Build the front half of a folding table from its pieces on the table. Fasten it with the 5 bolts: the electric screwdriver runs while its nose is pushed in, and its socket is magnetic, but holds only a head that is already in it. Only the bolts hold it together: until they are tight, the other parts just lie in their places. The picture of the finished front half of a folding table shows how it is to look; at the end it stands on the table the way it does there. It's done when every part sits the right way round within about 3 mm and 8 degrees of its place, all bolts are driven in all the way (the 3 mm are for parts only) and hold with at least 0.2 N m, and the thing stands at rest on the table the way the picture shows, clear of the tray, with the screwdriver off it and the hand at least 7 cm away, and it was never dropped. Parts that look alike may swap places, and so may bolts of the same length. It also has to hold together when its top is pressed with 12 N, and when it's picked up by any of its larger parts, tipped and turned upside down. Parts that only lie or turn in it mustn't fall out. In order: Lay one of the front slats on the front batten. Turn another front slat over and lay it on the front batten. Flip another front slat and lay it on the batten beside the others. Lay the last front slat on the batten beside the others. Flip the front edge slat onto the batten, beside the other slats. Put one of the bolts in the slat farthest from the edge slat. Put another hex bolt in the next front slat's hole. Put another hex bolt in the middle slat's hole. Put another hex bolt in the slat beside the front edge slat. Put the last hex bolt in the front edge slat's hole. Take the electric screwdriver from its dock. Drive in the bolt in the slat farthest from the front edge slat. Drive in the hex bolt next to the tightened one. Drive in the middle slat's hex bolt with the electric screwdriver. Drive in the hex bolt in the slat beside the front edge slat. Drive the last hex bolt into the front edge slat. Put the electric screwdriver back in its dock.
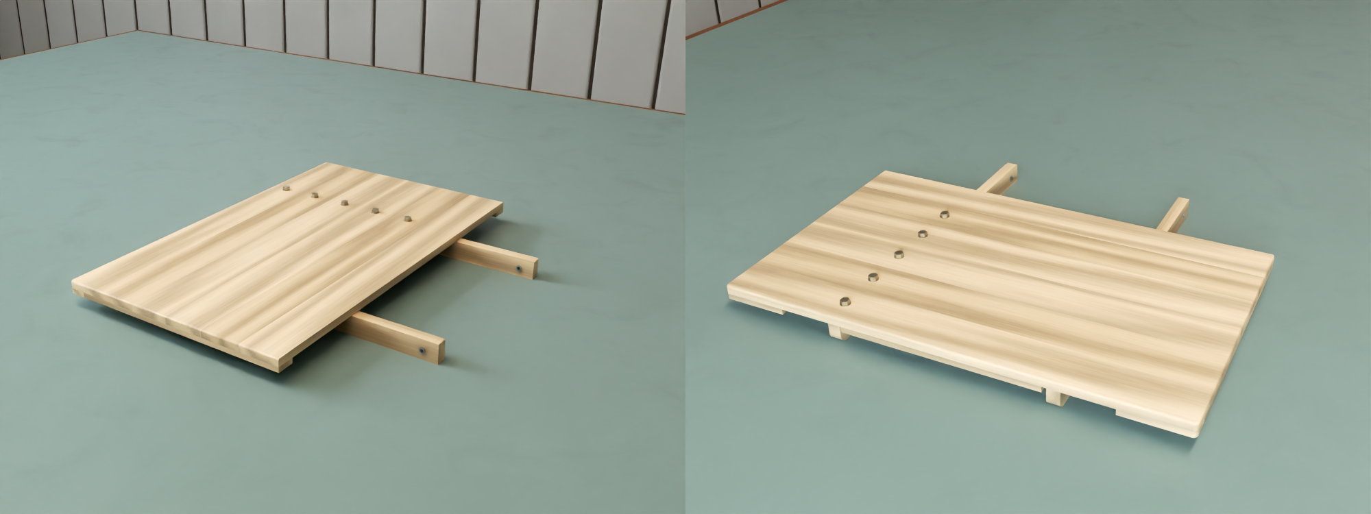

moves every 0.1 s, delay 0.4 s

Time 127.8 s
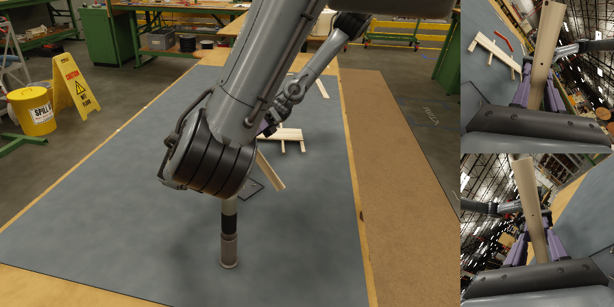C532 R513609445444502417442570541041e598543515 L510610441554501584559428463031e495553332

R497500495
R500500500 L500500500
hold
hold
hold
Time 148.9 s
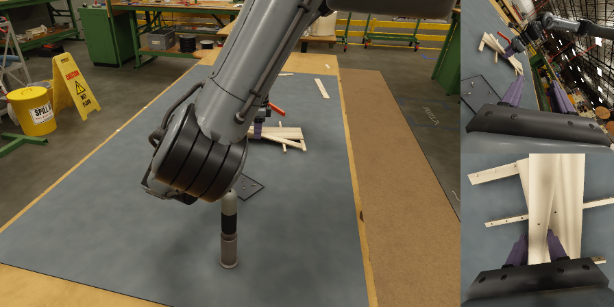C532 R527649519500600502505498600039e578526527 L503610431554501584559428463053e492549327

hold
R501500500
hold
R500499499
R499499497
R499499497
R499500497e496498500
R499500497
R500500501
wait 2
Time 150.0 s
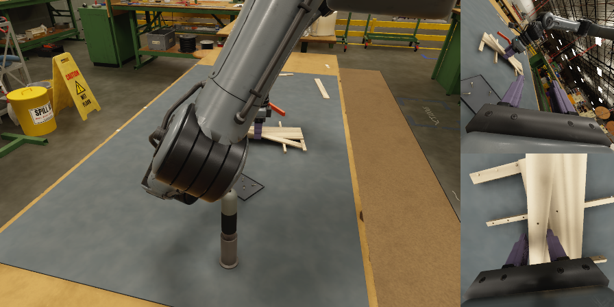C532 R528649518500600503505497600038e577526527 L503610431554501584559428463053e492549327

hold
hold
hold
hold
hold
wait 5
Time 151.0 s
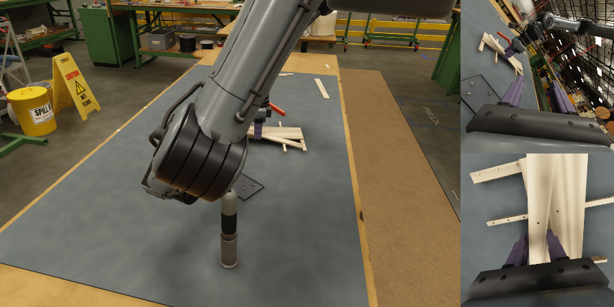C532 R528649518500600503505497600038e577525527 L503610431554501584559428463053e492549327

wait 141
R500500500500500500508
hold
hold
hold
hold
hold
R500499500
R500498500500502501500
R501498500501504502500
R502498500501507504500
R502497500501509506500
R502497499501510507500
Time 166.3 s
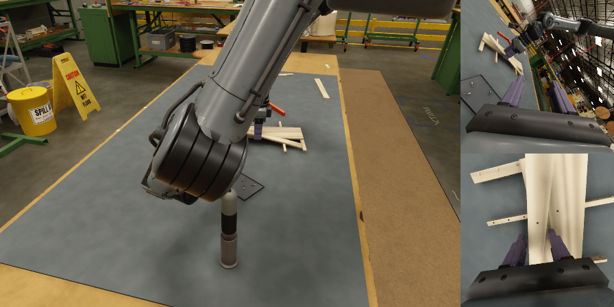C532 R527649518499600503506497600046e578525527 L503610431554501584559428463053e492549327

R502497499501510506500
R502497499501508505500
R501498500501505503500
R501500500500502501500
hold
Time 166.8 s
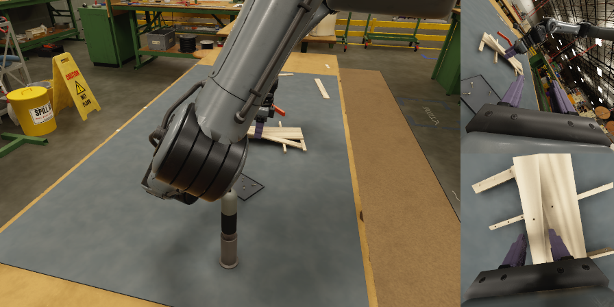C532 R529647518490599506523497597046e586525529 L503610431554501584559428463053e492549327

R500500500
hold
hold
hold
hold
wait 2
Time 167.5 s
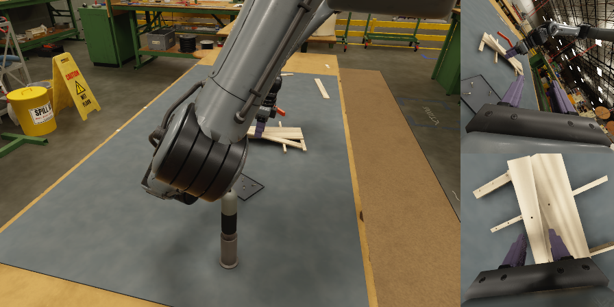C532 R529647518488599507527497596046e588524530 L503610431554501584559428463053e492549327

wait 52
R500500499500500501500
hold
R501501499
R500501500500500500482
R500500500
hold
hold
hold
hold
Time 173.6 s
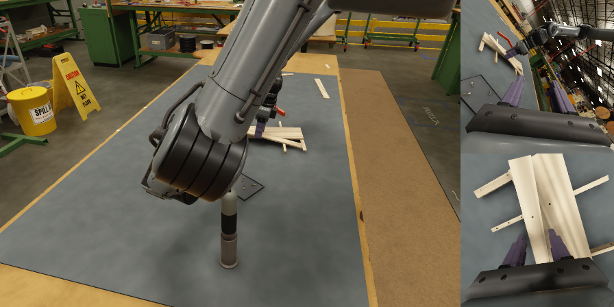C532 R529647517487599507527497596046e589525530 L503610431554501584559428463053e492549327

hold
R499500500500500500497
R497499501
R494499501
R492499502
R491499502
R489498503
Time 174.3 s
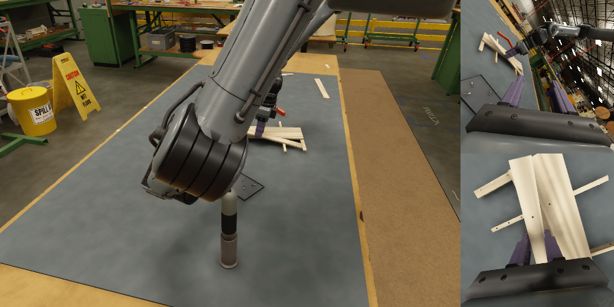C532 R529647517487599507527497596030e589524530 L503610431554501584559428463053e492549327

R489497503
R491497502
R493499501
R494500501
R496499501
